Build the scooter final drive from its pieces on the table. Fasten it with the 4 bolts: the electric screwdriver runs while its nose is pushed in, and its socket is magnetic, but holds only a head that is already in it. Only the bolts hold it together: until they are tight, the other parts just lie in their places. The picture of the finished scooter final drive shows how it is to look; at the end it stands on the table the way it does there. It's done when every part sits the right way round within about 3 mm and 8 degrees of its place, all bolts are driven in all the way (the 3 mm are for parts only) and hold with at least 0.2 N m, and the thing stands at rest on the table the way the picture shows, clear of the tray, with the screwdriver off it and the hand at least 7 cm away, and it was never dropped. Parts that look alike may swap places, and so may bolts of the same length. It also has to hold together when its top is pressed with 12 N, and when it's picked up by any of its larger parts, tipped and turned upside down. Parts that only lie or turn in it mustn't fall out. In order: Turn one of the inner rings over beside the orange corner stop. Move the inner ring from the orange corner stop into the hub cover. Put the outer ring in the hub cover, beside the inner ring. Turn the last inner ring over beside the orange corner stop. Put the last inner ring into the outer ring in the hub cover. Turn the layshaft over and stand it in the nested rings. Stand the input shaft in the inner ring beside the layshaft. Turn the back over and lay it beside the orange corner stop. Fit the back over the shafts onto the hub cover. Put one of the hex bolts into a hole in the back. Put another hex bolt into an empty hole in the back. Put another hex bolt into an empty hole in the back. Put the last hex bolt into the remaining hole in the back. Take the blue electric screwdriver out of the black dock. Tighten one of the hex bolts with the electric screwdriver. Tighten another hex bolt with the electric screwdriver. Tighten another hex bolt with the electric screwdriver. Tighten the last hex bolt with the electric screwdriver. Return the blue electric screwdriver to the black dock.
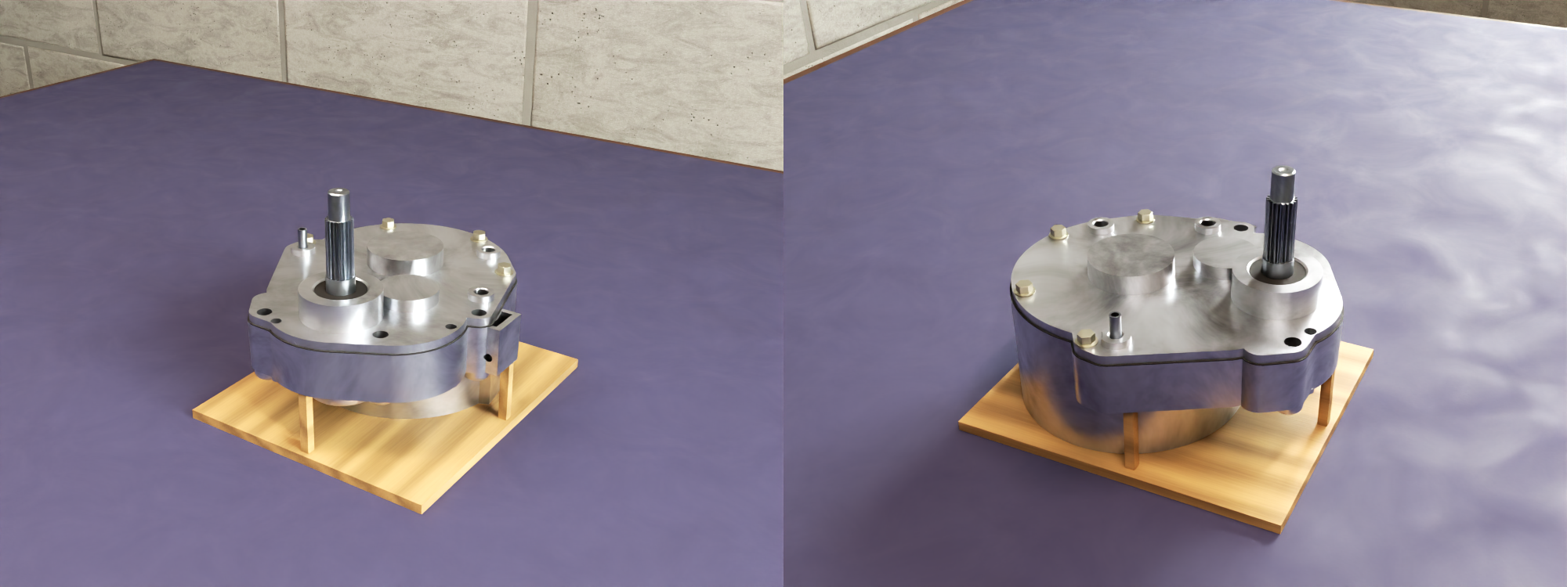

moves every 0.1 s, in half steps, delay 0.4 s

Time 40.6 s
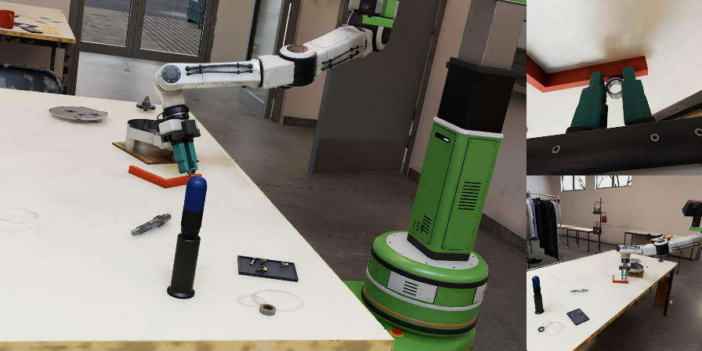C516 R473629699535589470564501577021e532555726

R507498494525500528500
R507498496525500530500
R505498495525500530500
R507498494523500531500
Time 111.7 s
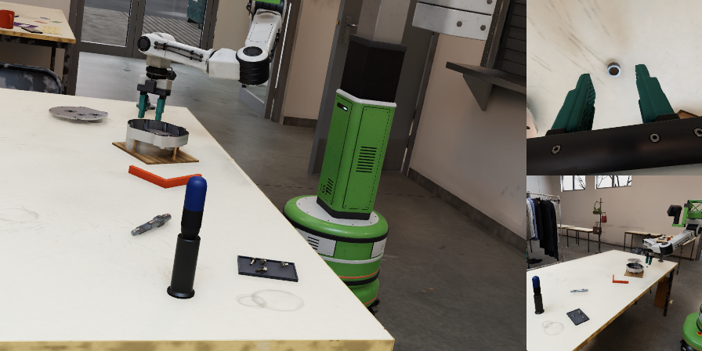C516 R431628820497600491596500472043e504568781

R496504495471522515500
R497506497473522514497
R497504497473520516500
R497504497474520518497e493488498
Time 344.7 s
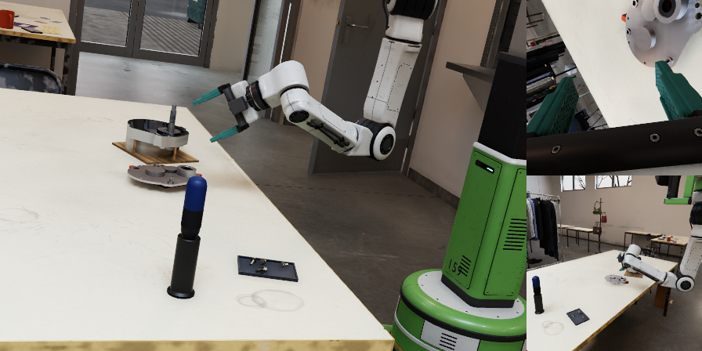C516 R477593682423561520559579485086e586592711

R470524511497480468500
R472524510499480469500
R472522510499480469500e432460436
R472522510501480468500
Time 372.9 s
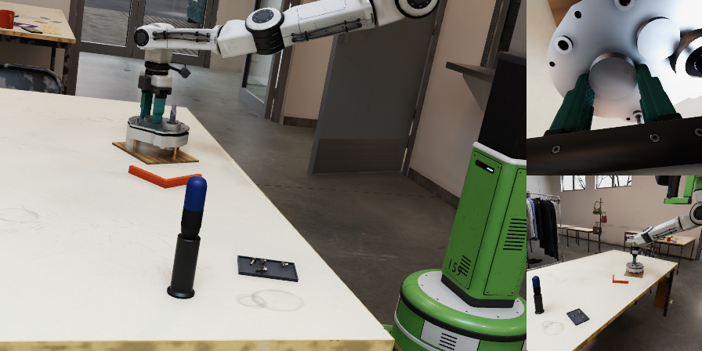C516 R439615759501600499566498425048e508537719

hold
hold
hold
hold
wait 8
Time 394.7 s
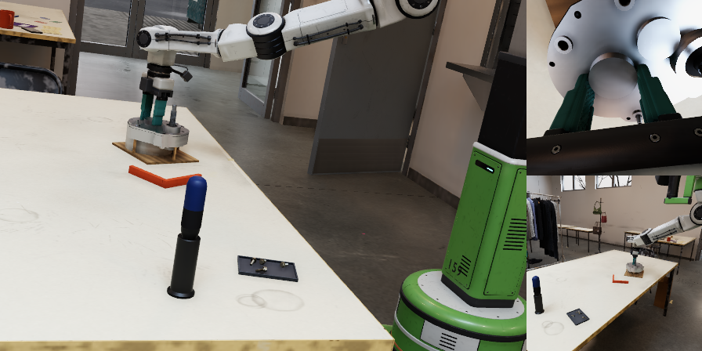C516 R439616759497600498567500426048e509539716

hold
R501494502
R501484502
R503468503500500500522
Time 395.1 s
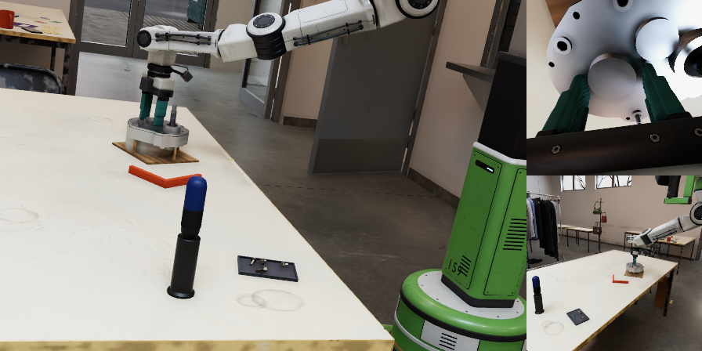C516 R439616759497600497567500426058e509540716

R508452506
R510440507
R510436507
R509444508
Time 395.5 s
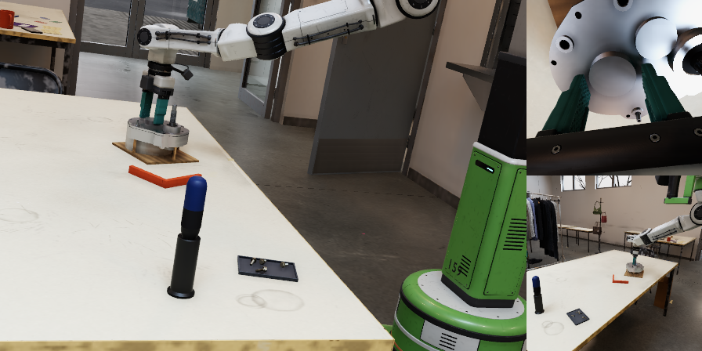C516 R439614759496600498567501426058e509540715

R508460506
R507476504
hold
R500496500
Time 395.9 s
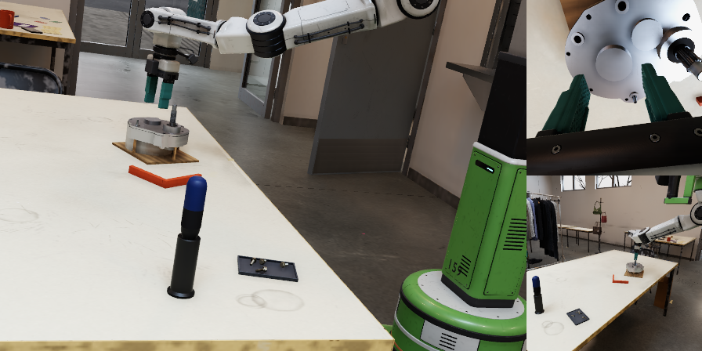C516 R441602761496600498567501426058e508538711

hold
hold
hold
hold
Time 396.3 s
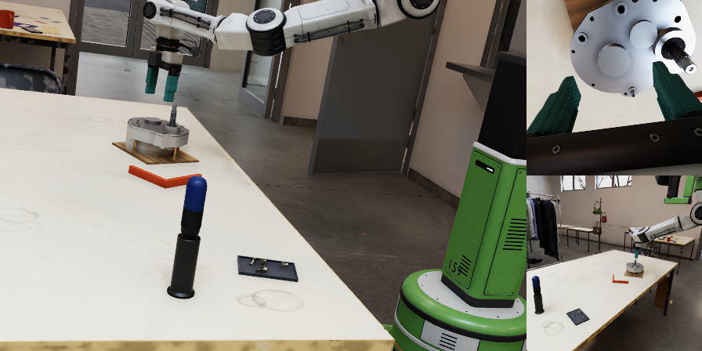C516 R442598761496600498567501426080e508537710

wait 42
B502501500
B508503500
B516506500
B522508500
B526510500
B529511500
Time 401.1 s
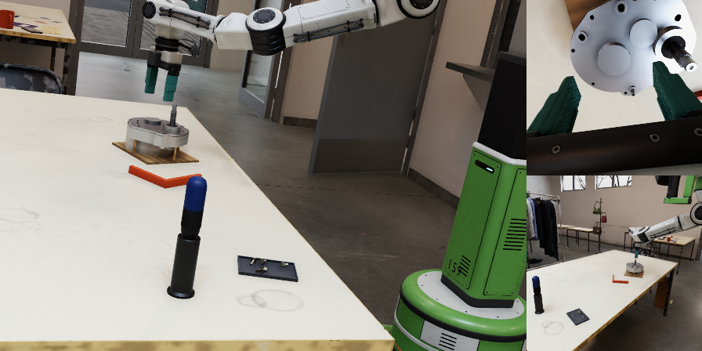C516 R441598760496600498567501426080e507536709

B528511500
B524509500
R502498501 B519507500
B511504501
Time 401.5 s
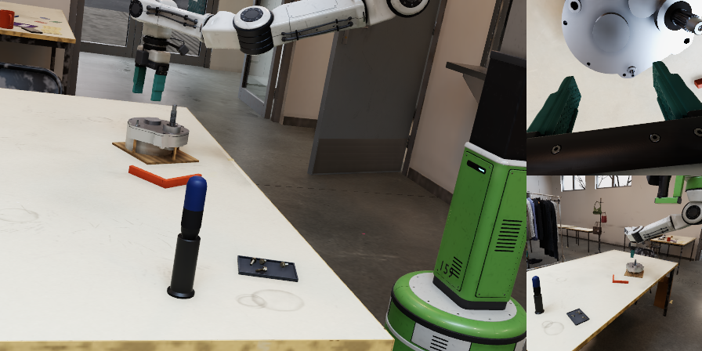C516 R433598754496600498567501426080e500536704

hold
hold
hold
hold
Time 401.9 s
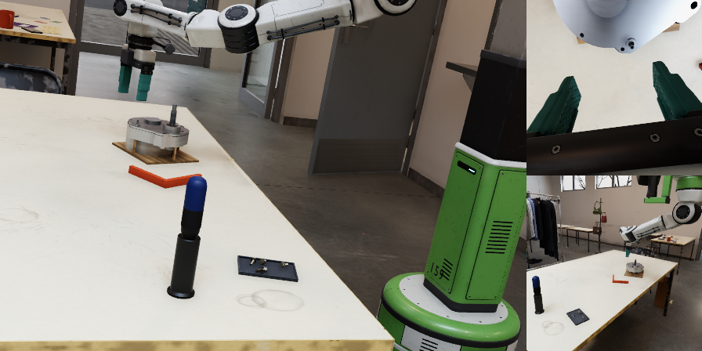C516 R425598748497600498567501426080e491536697

hold
hold
hold
hold
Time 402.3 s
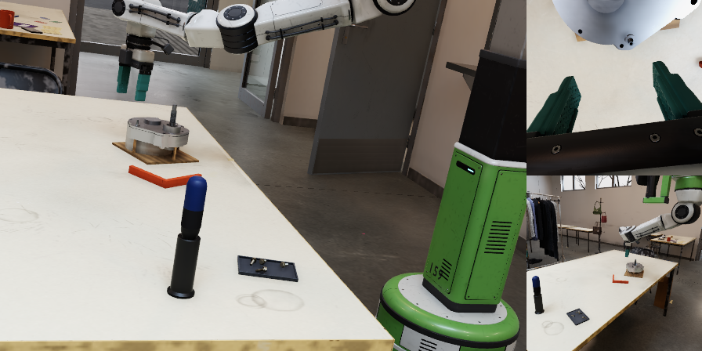C516 R424598747496600498567501426080e490536696

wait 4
R503500497500500500514
R509500487
R520502474500502500500
R531502456500504500500
R541506438500506500500
R547506424500506500500
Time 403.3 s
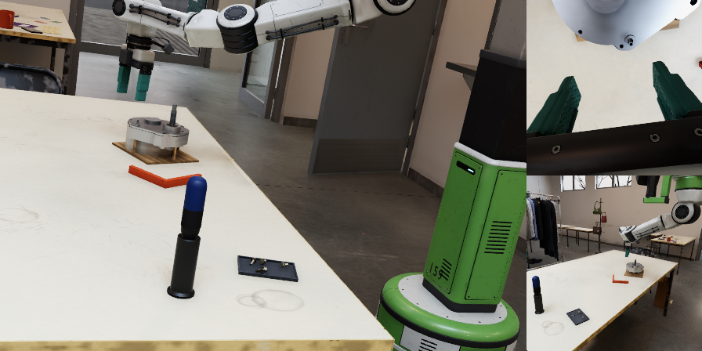C516 R425598747496600498567501426080e491537696

R555508416499506498500e546532412
R558510413501506498500
R558510413501506498500
R558512411499506498500
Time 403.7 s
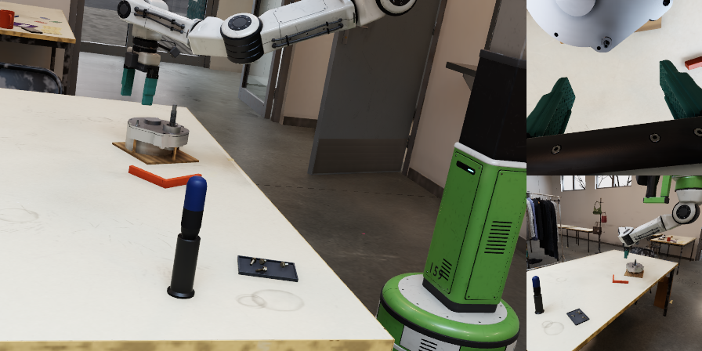C516 R432599737496600498565501424094e497544681

R558512411499508498500e564522426
R560512412499508498500
R560510412499506498500
R558508411499506498500
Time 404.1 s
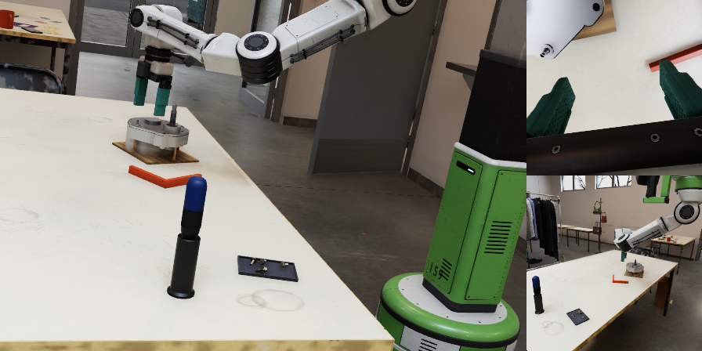C516 R442601721496600499562501421094e506549667

R557508409499506498500e574510439
R557510409499508498500
R557512407499508498500
R559512408499506498500
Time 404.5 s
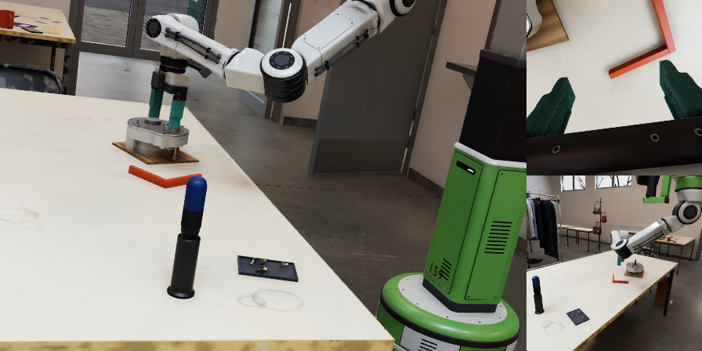C516 R454603703496600499558501418094e521554652

R560512412499506498500e584498457
R561510414499506498500
R558508413499506498500
R558508411499506498500
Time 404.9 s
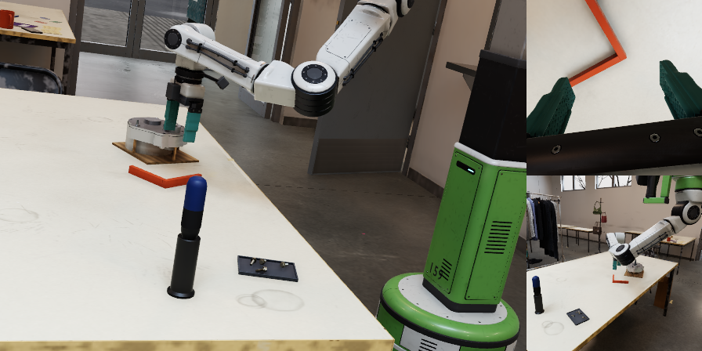C516 R467605681497600499553501415094e542557638

R558506411499508498500e579484471
R558508411501508498500
R556510411502506499500
R558512413500506500500
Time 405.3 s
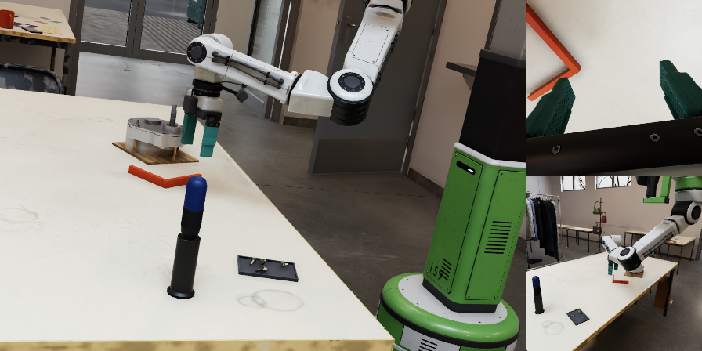C516 R480608663498600499549500413094e560556631

R556512413499506498500e567480487
R556510413499506498500
R556508413499506498500
R556506413500506500500
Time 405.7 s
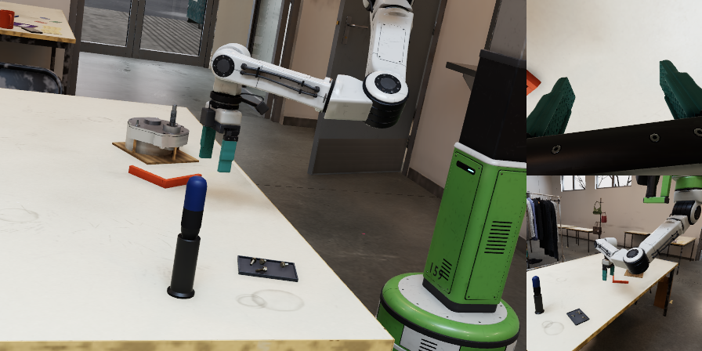C516 R490609647498600500545500411094e572554628

R556506411500506500500e550476492
R556506411500506500500
R558508411499508498500
R558508413499508498500
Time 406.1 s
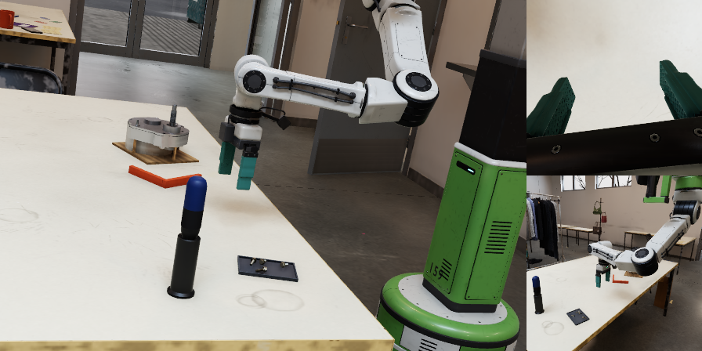C516 R504612626499600499540500408094e588549626

R560510412500506500500
R560510412500506500500
R559510415500506500500e522482496
R549508424498506501500
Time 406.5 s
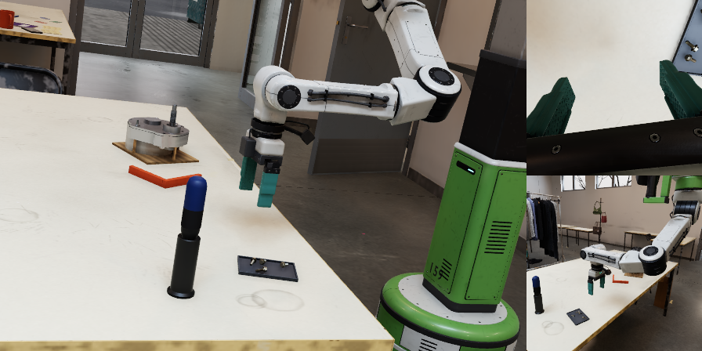C516 R516614608500600500535500406094e597545625

R539504439498504499500
R526502461
R516500477500502500500
R507500490
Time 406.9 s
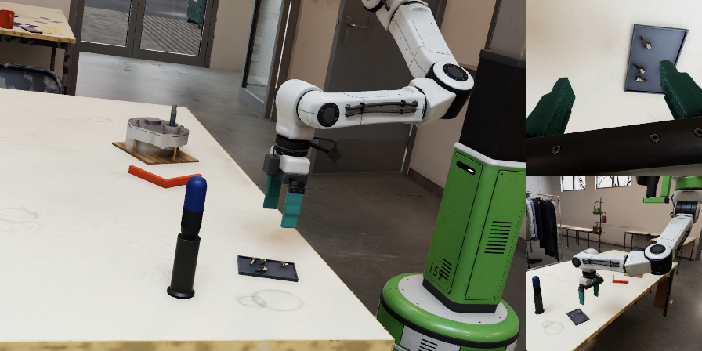C516 R528616589500600500531500405094e602542625

hold
hold
hold
hold
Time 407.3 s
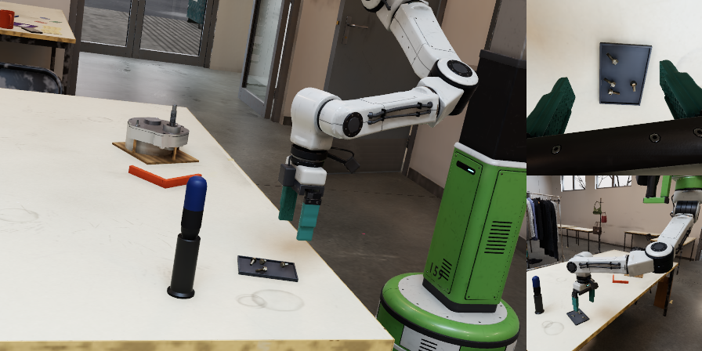C516 R533616582500600500529500404094e602541624

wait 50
R502500499500500500460
R502500499499504498460
R500500500499508496460
R499500498501516496500
R501502498502522493500
R503502497501528489460
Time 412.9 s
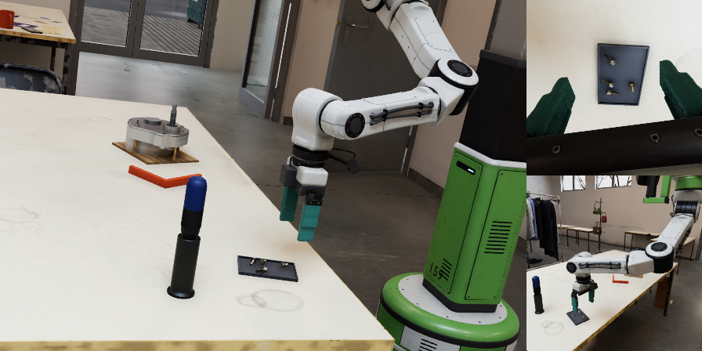C516 R533616582500600500529500404094e602541624

R502502499501534487468
R501504498501536487500
R501504496501536487500
R501502496501536487500e480480487
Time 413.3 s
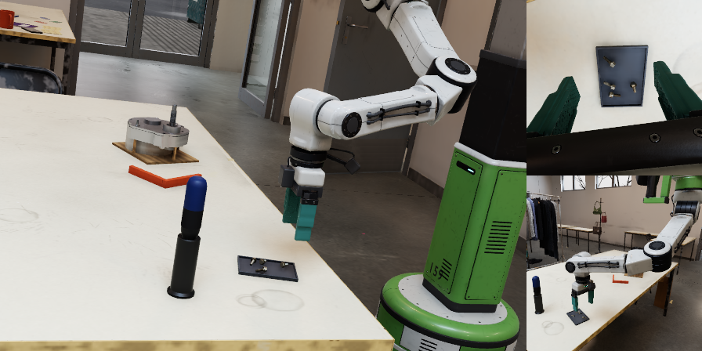C516 R533617581505600500516499401073e599539622

R501502496499536488500
R501504496497536488500
R501504496497536488500
R501504496497536488500
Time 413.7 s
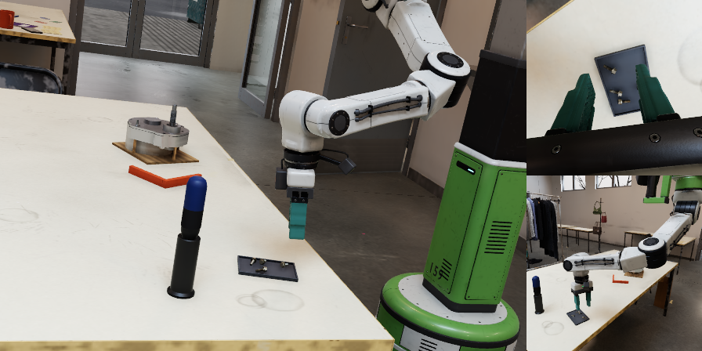C516 R533618581514599498490499400046e595536620

R498502494495536489500
R498502494493536490500
R500502494493536490500
R500504494493536490500e491482492
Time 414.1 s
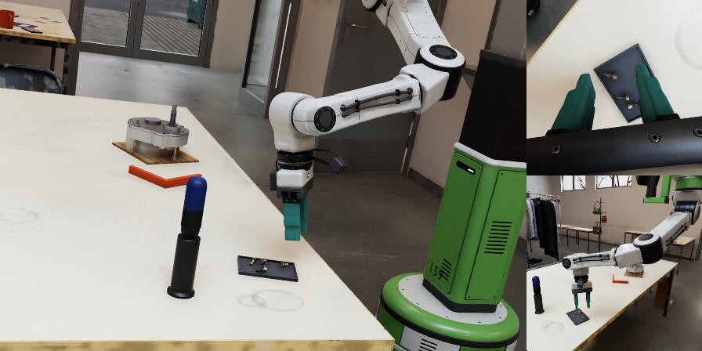C516 R534618580520598493468499405046e592534619

R498502494493536490500
R498502494491536490500
R498504494491536492500
R498502492491536492500
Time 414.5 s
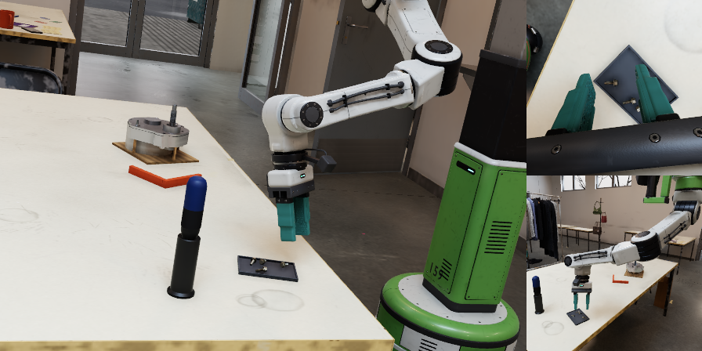C516 R534619578525595483444499417046e590532617

R498502492490536493500
R496504495490536493500
R496504495490536495500
R494502493488536495500
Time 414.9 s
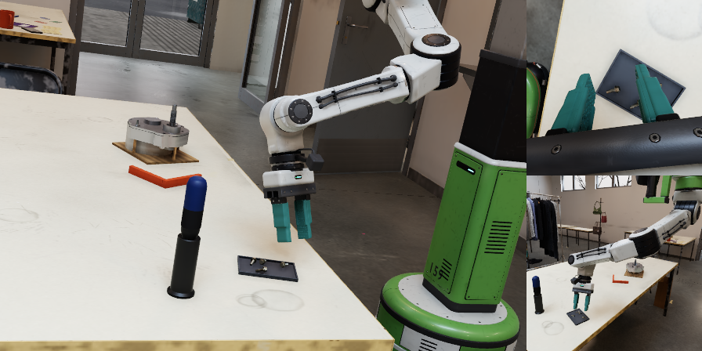C516 R533620577525592469422500437046e590528616

R496502493488536495500
R494502493489536497500
R494502493487536498500
R494502493487536499500
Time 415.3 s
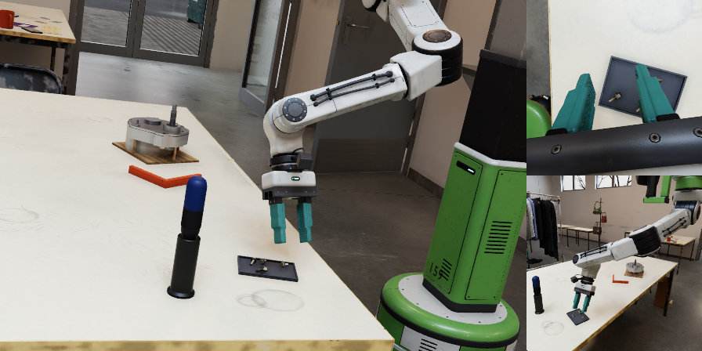C516 R532621576520588458410500457046e590527616

R494502493487536499500
R494502493487536499500
R491502496487538499500
R491502496488536501500
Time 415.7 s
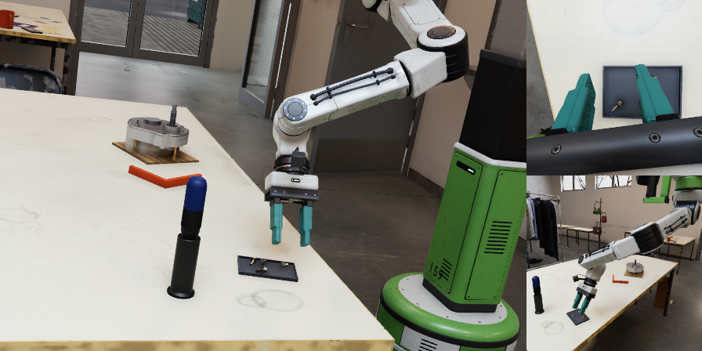C516 R531621574510584446402500482046e593524615

R493502496488536501500
R491502496488536503500
R491502496488536503500
R491500498489536505500
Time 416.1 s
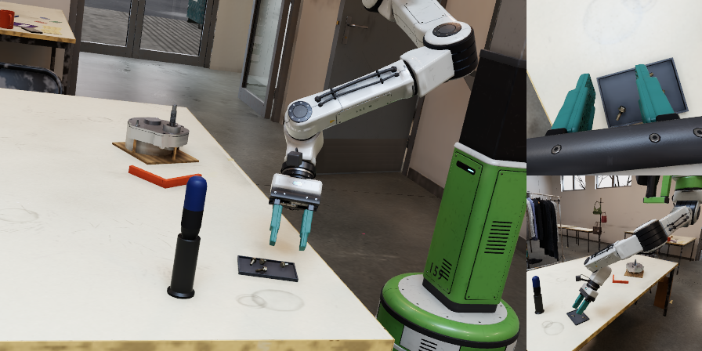C516 R529622573495578438400500508046e596522615

R492500500489536505500
R494500500490538507500
R491502498490538507500
R491502498490536507500
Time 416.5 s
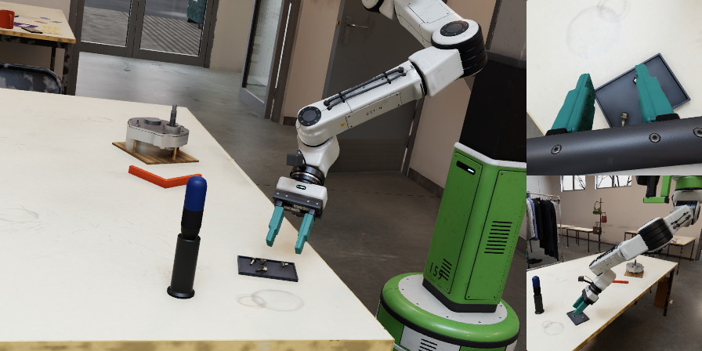C516 R527622572475572435407500537046e602521616

R492504500490536509500
R492502502490536509500
R492502502491536511500
R490500503493536510500
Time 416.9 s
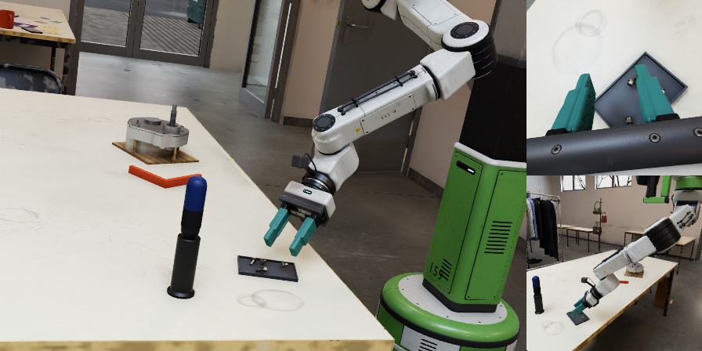C516 R525623572454566440420500560046e608522619

R493502504493536510500
R491500505493536510500
R495502504495536512500
R494500502495532510500
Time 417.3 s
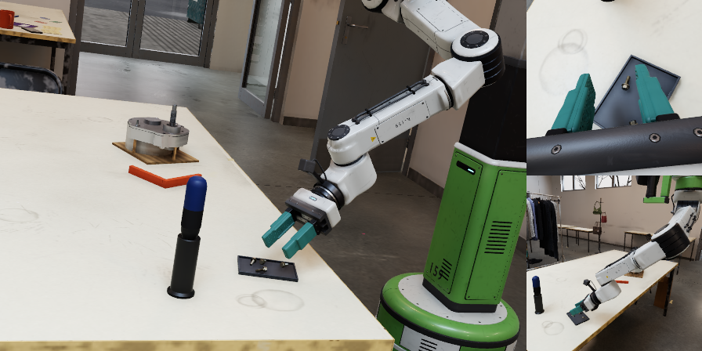C516 R523624573436558450439500579046e614527623

R497500503496528509500
R497500503498520507500
R501500502499514504500
R499500502
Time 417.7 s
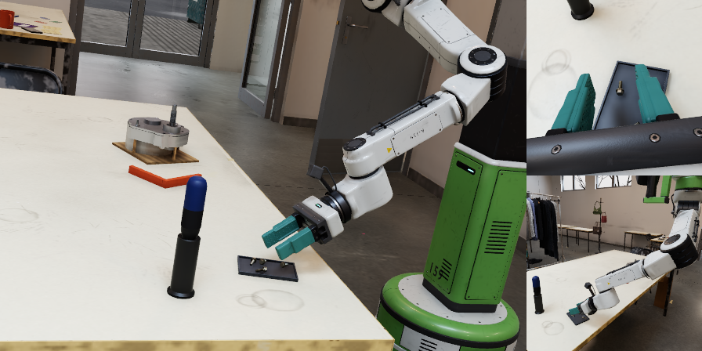C516 R522624573421551466461500592046e619536630

hold
hold
hold
hold
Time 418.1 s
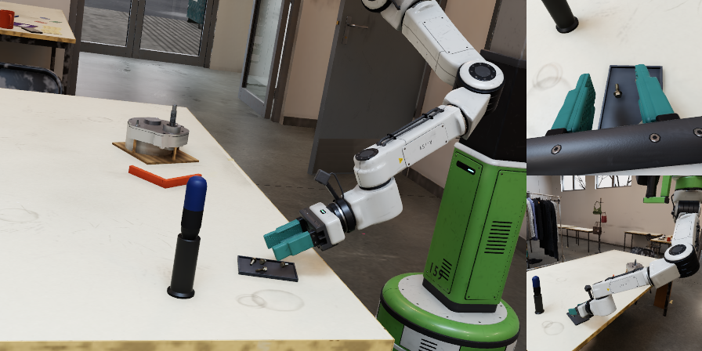C516 R522624574415547477474500597046e619541632

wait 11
R500500500500500500469
R498502499
R498508499500498500500
R498516499500496500500
R498522499500494500500
R497524497500492500500
R499524496500492500500
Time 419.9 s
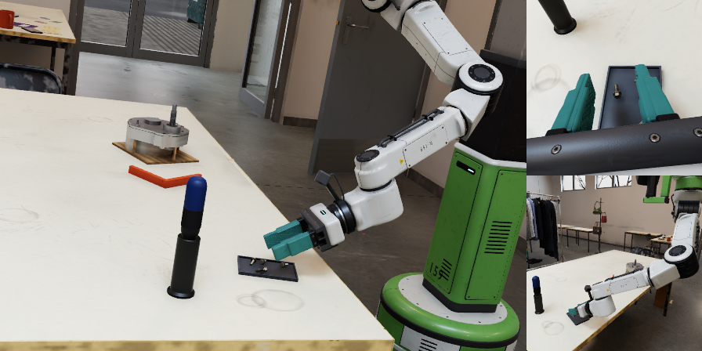C516 R521625574415547477474500597043e618542632

R499518498
R499512498
R499506498
hold
